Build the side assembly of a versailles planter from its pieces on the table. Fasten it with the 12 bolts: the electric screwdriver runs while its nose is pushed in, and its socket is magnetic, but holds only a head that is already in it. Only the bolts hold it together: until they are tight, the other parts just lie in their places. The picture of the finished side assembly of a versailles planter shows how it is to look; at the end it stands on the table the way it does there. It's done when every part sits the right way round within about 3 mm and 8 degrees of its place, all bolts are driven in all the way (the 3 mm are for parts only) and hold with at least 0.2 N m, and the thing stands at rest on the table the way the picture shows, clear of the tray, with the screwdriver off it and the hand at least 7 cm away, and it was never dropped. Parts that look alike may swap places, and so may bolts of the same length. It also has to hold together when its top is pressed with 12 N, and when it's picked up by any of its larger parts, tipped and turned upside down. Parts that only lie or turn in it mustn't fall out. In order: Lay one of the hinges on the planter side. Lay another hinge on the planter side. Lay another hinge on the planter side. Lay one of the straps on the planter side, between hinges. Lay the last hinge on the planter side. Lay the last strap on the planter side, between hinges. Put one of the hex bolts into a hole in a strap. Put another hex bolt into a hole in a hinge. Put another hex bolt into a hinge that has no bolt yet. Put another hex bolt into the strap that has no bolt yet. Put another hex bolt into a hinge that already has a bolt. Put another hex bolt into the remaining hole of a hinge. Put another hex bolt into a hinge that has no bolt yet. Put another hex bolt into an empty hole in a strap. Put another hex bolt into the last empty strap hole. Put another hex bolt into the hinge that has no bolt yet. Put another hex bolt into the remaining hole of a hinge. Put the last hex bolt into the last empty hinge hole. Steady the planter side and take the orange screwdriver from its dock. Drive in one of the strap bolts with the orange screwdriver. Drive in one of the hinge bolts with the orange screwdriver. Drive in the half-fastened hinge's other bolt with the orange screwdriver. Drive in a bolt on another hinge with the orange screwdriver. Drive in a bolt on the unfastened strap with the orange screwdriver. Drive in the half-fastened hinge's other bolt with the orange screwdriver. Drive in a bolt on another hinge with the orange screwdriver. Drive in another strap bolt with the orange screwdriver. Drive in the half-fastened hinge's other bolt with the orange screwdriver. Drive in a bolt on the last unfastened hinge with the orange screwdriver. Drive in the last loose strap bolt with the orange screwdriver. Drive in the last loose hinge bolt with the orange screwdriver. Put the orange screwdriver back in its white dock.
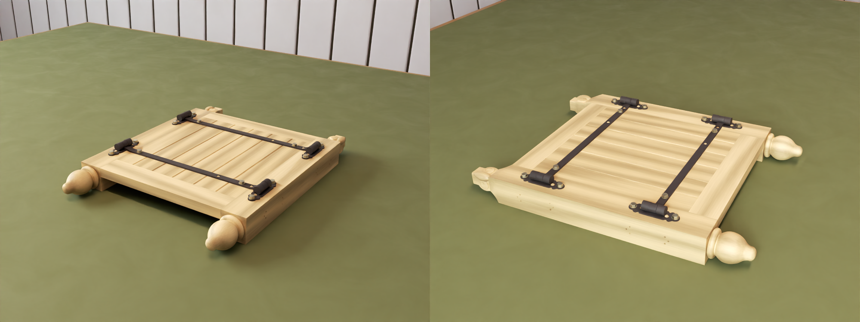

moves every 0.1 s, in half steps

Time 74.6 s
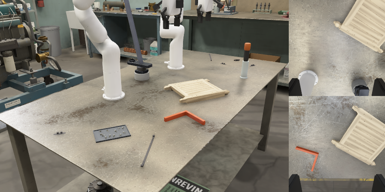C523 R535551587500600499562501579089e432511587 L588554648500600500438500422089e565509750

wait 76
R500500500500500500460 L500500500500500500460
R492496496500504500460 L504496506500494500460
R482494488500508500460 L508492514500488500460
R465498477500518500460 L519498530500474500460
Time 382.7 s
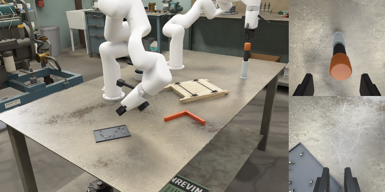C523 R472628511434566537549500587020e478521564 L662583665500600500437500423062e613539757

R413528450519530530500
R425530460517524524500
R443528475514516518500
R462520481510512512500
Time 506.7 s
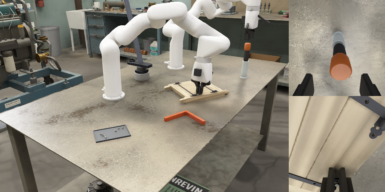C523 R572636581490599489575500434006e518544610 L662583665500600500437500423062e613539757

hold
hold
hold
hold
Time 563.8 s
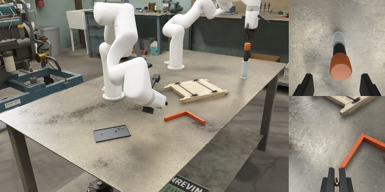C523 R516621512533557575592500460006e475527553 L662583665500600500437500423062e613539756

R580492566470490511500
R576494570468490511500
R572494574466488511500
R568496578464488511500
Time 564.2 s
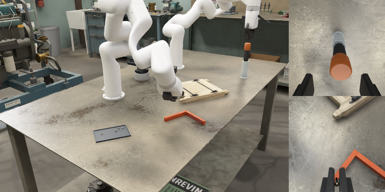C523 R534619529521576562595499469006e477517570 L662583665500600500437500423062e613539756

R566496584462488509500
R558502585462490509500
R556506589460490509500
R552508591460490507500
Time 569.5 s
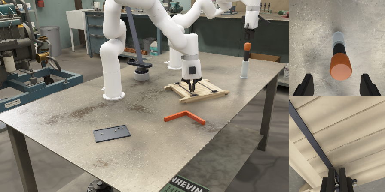C523 R563634586504599486600495494006e478510597 L662583665500600500437500423062e613539757

R500502498
hold
R500502500
hold
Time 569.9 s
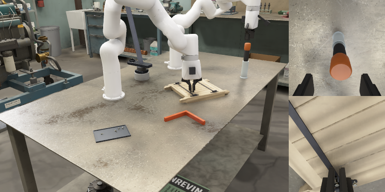C523 R563635586504599486600495494006e478510597 L662583665500600500437500423062e613539757

hold
R500502500
hold
R500504500
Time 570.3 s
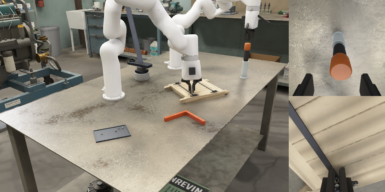C523 R563635586504599486600495494006e479510597 L662583665500600500437500423062e613539757

hold
R500504500
R500504500
R500506500
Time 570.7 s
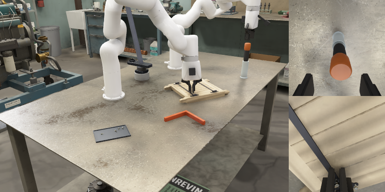C523 R563636586504599486600495494006e479510596 L662583665500600500437500423062e613539757

R500506500
hold
R500500500
hold
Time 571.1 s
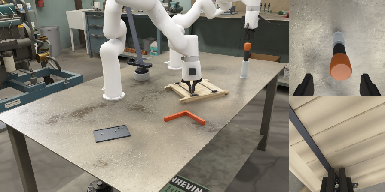C523 R563636586503599486600496494006e479510596 L662583665500600500437500423062e613539757

hold
hold
hold
hold
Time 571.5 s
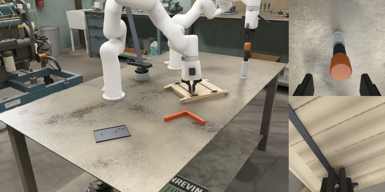C523 R563636586504599486600496494006e479510596 L662583665500600500437500423062e613539757

hold
hold
hold
hold
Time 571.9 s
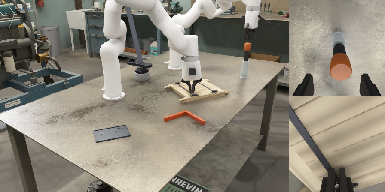C523 R563636586504599486600496494006e479510596 L662583665500600500437500423062e613539757

hold
hold
hold
hold
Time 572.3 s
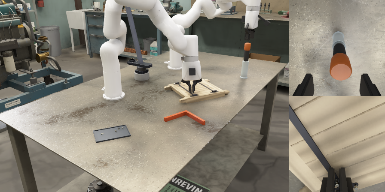C523 R563636586504599486600496494006e479510596 L662583665500600500437500423062e613539757

hold
hold
hold
hold
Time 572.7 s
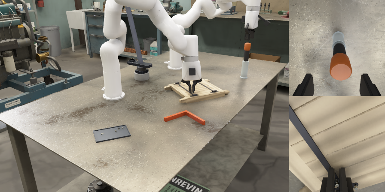C523 R563636586504599486600496494006e479510596 L662583665500600500437500423062e613539757

hold
hold
hold
hold
hold
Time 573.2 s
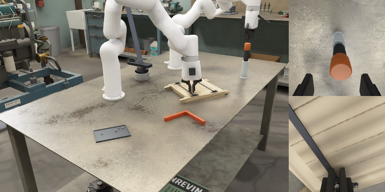C523 R563636586504599486600496494006e479510596 L662583665500600500437500423062e613539757

hold
hold
hold
hold
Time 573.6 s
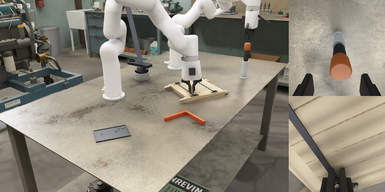C523 R563636586504599486600496494006e479510596 L662583665500600500437500423062e613539757

hold
hold
hold
hold
hold
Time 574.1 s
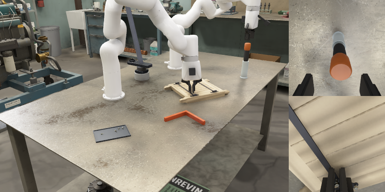C523 R563636586504599486600496494006e479510596 L662583665500600500437500423062e613539757

hold
hold
hold
hold
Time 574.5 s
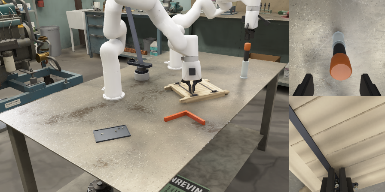C523 R563636586504599486600496494006e479510596 L662583665500600500437500423062e613539757

hold
hold
hold
hold
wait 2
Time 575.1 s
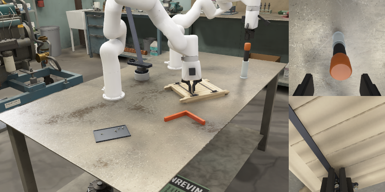C523 R563636586504599486600496494006e479510596 L662583665500600500437500423062e613539757

hold
hold
hold
hold
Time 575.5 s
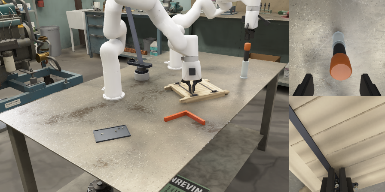C523 R563636586504599486600496494006e479510596 L662583665500600500437500423062e613539757

hold
hold
hold
hold
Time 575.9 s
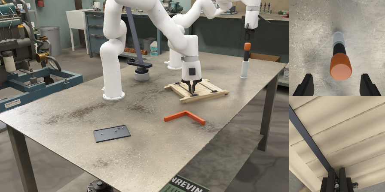C523 R563636586504599486600496494006e479510596 L662583665500600500437500423062e613539757

hold
hold
hold
hold
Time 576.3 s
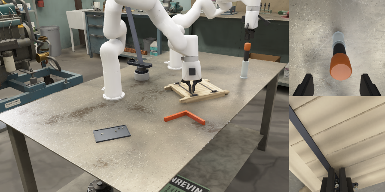C523 R563636586504599486600496494006e479510596 L662583665500600500437500423062e613539757

hold
hold
hold
hold
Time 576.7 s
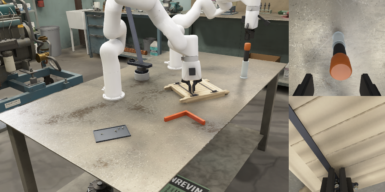C523 R563636586504599486600496494006e479510596 L662583665500600500437500423062e613539757

hold
hold
hold
hold
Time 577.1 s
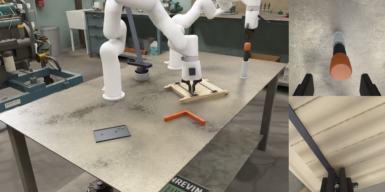C523 R563636586504599486600496494006e479510596 L662583665500600500437500423062e613539757

hold
hold
hold
hold
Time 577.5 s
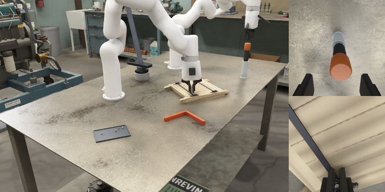C523 R563636586504599486600496494006e479510596 L662583665500600500437500423062e613539757

hold
hold
hold
hold
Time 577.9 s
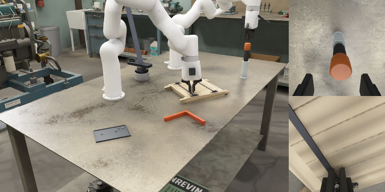C523 R563636586504599486600496494006e479510596 L662583665500600500437500423062e613539757

hold
hold
hold
hold
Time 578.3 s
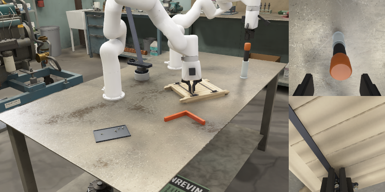C523 R563636586504599486600496494006e479510596 L662583665500600500437500423062e613539757

hold
hold
hold
hold
hold
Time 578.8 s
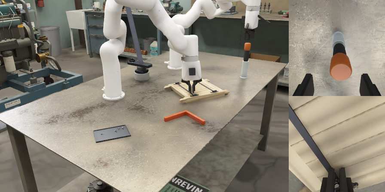C523 R563636586504599486600496494006e479510596 L662583665500600500437500423062e613539757

hold
hold
hold
hold
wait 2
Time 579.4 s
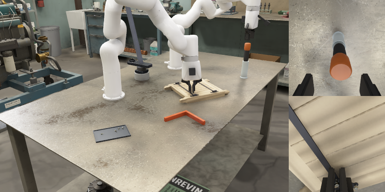C523 R563636586504599486600496494006e479510596 L662583665500600500437500423062e613539757

hold
hold
hold
hold
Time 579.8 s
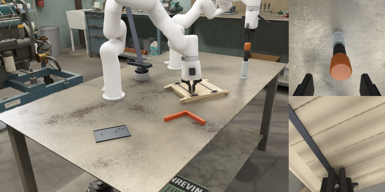C523 R563636586504599486600496494006e479510596 L662583665500600500437500423062e613539757

hold
hold
hold
hold
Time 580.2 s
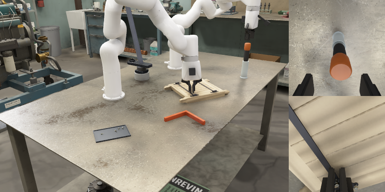C523 R563636586504599486600496494006e479510596 L662583665500600500437500423062e613539757

hold
hold
hold
hold
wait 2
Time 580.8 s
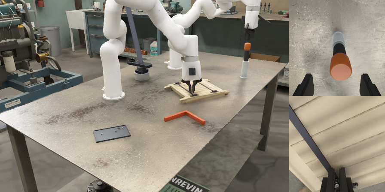C523 R563636586504599486600496494006e479510596 L662583665500600500437500423062e613539757

hold
hold
hold
hold
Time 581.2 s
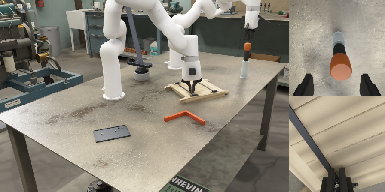C523 R563636586504599486600496494006e479510596 L662583665500600500437500423062e613539757

hold
R500500500500500500515
R500500500500500500508
hold
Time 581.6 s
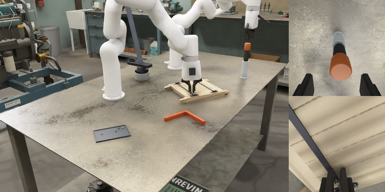C523 R563636586504599486600495494012e479510596 L662583665500600500437500423062e613539757

hold
hold
R500492500
R500478498
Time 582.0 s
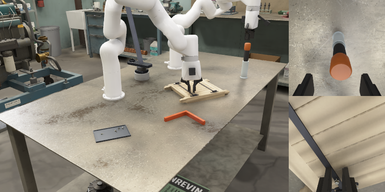C523 R563635586503599486600496494014e479510597 L662583665500600500437500423062e613539757

R498462484506502500500
R491454464516504500500
R480454434526506499500
R472460415536508497506
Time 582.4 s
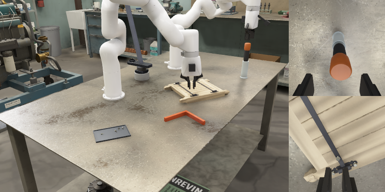C523 R561627580503600496600496491014e472508597 L662583665500600500437500423062e613539757

R466470401542510497500
R464476403542510495500
R458482405542510495500
R452488407542510495500
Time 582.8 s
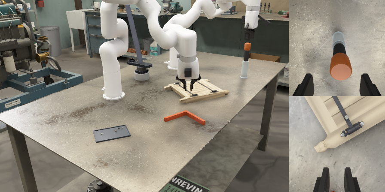C523 R553621559507597525598497483020e470508592 L662583665500600500437500423062e613539757

R448492409542510493500
R442496405542510493500
R438498408540510493500
R432502410538510493500
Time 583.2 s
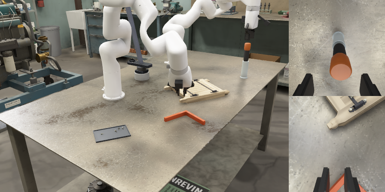C523 R542620541514585550597498475020e474512580 L662583665500600500437500423062e613539757

R426504416538512491500
R420506418538512491500
R420508426534510491500
R418510426532510491500
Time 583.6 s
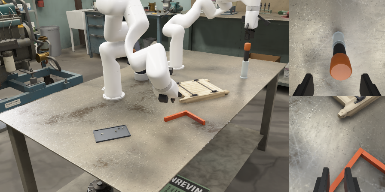C523 R526621524524569568595499468020e475520563 L662583665500600500437500423062e613539757

R412512428530510491500
R408514432528510491500
R409512442524510491500
R407512448522510491500
